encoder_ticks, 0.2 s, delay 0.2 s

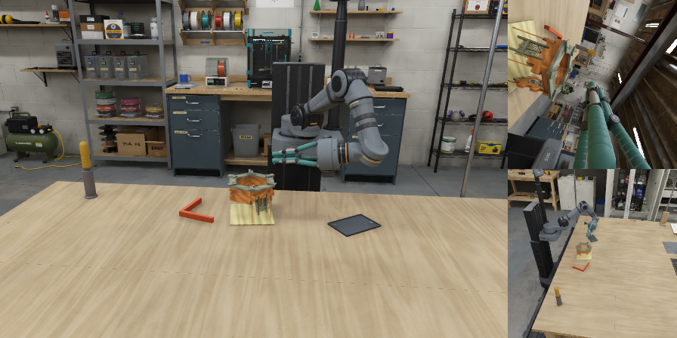R joints -13 -15 51 100 -95 124 -38, 506 -69 222, -17 -97 -15, 85 -22 48, 9. Torso joints 679. Base. Camera 1678 -31 595, -94 -9 -33, -10 100 0
1899,1877,2623,3183,961,3462,1620,9,679,0,0,2048

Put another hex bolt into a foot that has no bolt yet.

1895,1880,2689,3166,946,3477,1648,7,679,0,0,2048
